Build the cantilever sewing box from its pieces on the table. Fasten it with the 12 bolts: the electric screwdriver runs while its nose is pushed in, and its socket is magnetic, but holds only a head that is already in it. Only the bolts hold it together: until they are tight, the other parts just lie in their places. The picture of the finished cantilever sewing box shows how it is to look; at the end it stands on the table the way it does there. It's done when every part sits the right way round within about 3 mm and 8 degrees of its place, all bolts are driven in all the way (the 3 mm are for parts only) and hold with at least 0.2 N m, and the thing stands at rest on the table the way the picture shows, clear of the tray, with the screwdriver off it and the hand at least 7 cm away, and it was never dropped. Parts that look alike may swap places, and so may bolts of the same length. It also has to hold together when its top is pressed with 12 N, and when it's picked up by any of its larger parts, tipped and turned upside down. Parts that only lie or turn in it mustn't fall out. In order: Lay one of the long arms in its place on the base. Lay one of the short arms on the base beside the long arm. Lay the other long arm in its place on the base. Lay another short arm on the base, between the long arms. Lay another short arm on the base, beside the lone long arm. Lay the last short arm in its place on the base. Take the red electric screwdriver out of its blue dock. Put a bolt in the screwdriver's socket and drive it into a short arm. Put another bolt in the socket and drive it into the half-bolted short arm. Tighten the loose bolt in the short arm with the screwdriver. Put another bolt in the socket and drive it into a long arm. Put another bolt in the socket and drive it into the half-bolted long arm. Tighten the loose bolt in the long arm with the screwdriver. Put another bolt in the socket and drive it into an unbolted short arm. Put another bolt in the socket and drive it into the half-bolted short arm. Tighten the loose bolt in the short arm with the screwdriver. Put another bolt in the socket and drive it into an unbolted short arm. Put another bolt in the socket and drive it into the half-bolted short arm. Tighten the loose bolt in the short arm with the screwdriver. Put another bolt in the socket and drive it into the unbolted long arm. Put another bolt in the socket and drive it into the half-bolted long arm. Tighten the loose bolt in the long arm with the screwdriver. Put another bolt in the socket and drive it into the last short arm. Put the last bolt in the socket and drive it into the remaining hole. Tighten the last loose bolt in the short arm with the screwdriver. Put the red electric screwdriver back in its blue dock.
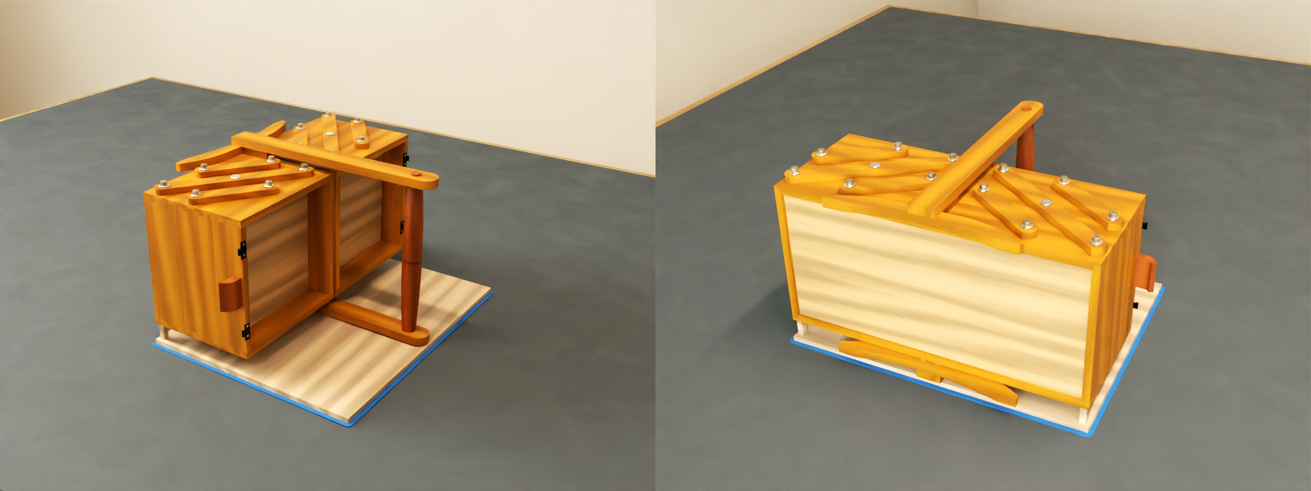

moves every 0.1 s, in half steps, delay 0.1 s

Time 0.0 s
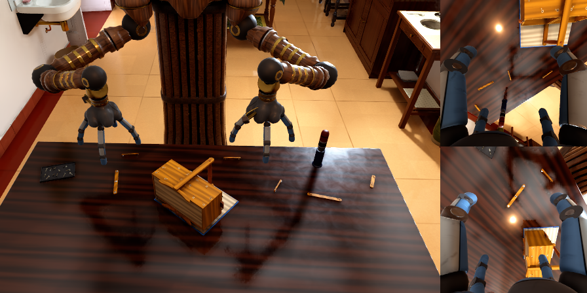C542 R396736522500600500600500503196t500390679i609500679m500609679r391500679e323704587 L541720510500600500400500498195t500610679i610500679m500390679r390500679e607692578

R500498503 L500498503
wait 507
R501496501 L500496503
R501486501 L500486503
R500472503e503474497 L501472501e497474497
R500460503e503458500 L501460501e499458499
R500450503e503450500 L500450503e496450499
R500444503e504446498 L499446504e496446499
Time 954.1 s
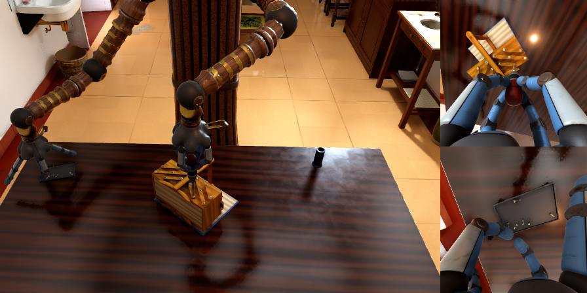C542 R309793540500600500563500423010t500485662i643500660m500515663r354500658e358721633 L478722478498600503587503451028t500523677i522500677m501476678r477500678e552624547

Lt498471481
Lt498471481
Lt498471481
Lt498471481
Lt498471481
Lt498471481
Lt498471481
Lt498471481
L503496503t498471481
Lt498471481
Lt498471481
Lt498471481
Lt498471481
Lt498471481
Lt498471481
Lt498471481
Lt498471481
Lt498471481
Lt499471481
Lt499471481
Lt499471481
Lt499471481
Lt499471481r539501472
Lt499471481
Lt499471481
Lt499471481
L503498503t499471481
L503502503t499471481e484506499
Re497494492 L503502503t499471481
L500498503t499471481
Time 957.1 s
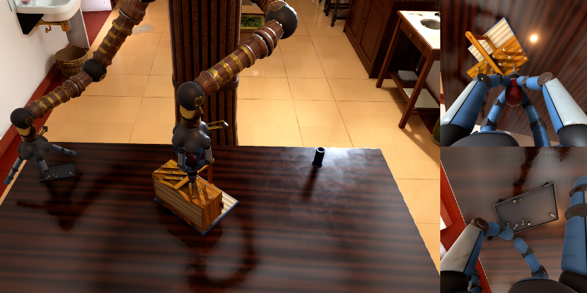C542 R309793540500600500563500423010t500485662i643500660m500515663r354500658e358722633 L478723478498600503587503451028t500523677i522500677m501476678r477500678e552624547

L503502503t499471481
Lt499471481
L502502504t499471480
L502504504t499471481
Lt499471481
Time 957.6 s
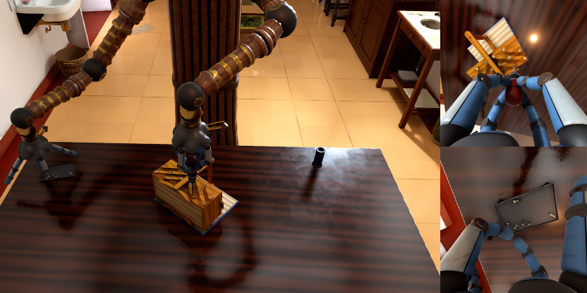C542 R309793540500600500563500423010t500485662i643500660m500515663r354500658e358721633 L478723478498600503587503451028t500523677i522500677m501476678r477500678e551624547

L503504503t499471481
Lt499471480
L502504504t499471480
Lt499471481
L503504506t499471481
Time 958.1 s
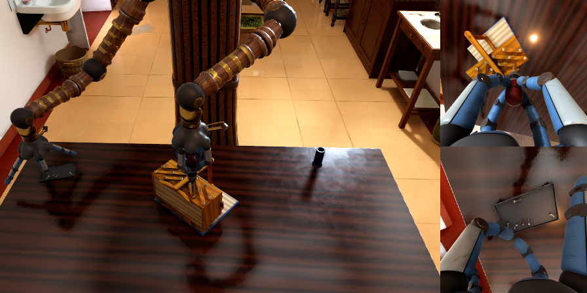C542 R309793540500600500563500423010t500485662i643500660m500515663r354500658e358721633 L478723478498600503587503451028t500523677i522500677m501476678r476500678e551624547

Lt499471481
L502504504t499471481
Lt499471481
Lt499471481
L503504503t499471481
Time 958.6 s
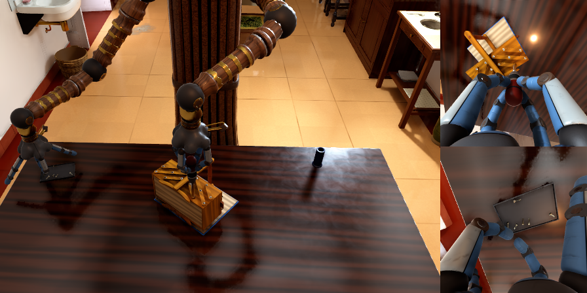C542 R309793540500600500563500423010t500485662i643500660m500515663r354500658e358721633 L478724478498600503587503451028t500523677i522500677m501476678r476500678e551624547

Lt499471481
Lt499471481
Lt499471481
Lt499471481
L503504506t499471481
